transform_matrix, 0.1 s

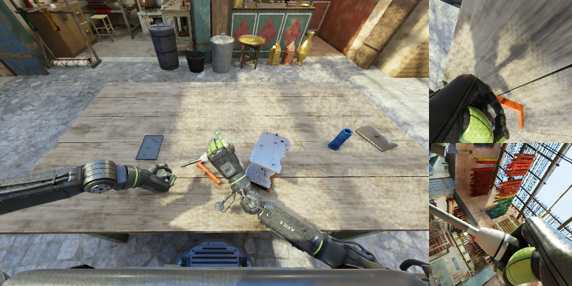R 441 8 166, 96 25 -15, -1 55 83, 0, tips 15 43 122, 21 49 125, 4 45 121, -12 47 122, -27 89 109. L 377 155 93, 83 -43 -37, 55 46 69, 0, tips 17 -39 106, 19 -52 108, 6 -45 63, -11 -43 56, -22 -42 51. Base. Head 0 50. Camera 98 1 579, 64 0 -77, 0 -100 0
right matrix: -0.292 -0.013 0.956 0.441 0.796 0.551 0.251 0.008 -0.530 0.834 -0.151 0.166; gripper: 0.000; thumb: 0.015 0.043 0.122; index: 0.021 0.049 0.125; middle: 0.004 0.045 0.121; ring: -0.012 0.047 0.122; little: -0.027 0.089 0.109
left matrix: 0.124 0.550 0.826 0.377 0.777 0.464 -0.426 0.155 -0.617 0.695 -0.369 0.093; gripper: 0.000; thumb: 0.017 -0.039 0.106; index: 0.019 -0.052 0.108; middle: 0.006 -0.045 0.063; ring: -0.011 -0.043 0.056; little: -0.022 -0.042 0.051
base: 0.000 0.000 0.000
head: 0.001 0.872

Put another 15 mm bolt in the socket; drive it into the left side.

right matrix: -0.295 -0.008 0.955 0.441 0.796 0.551 0.251 0.008 -0.528 0.835 -0.156 0.166; thumb: 0.021 0.064 0.113; index: 0.018 0.023 0.110; middle: 0.004 0.043 0.121
left matrix: 0.168 0.558 0.813 0.384 0.770 0.441 -0.462 0.148 -0.616 0.703 -0.355 0.089; thumb: 0.017 -0.042 0.105; index: 0.020 -0.047 0.105; middle: 0.006 -0.044 0.064
